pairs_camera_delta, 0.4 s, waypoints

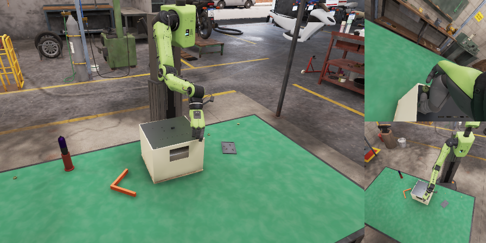R 81 81 1175, -1 87 49, 4 49 -87, 18, tips 17 23 106, 17 69 108, 7 43 74, -10 40 66. Base. Camera 846, 1 -87 -49

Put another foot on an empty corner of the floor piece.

position x=+1 y=-2 z=-1 rotation rx=-0.7 ry=+0.3 rz=+0.0 grip=-1 thumb thumb_x=+0 thumb_y=+2 thumb_z=+0 index index_x=+0 index_y=+0 index_z=+0 middle middle_x=+0 middle_y=+0 middle_z=+0 ring ring_x=+0 ring_y=+0 ring_z=+0 | base forward=+0 left=+0 turn_left=+0.0
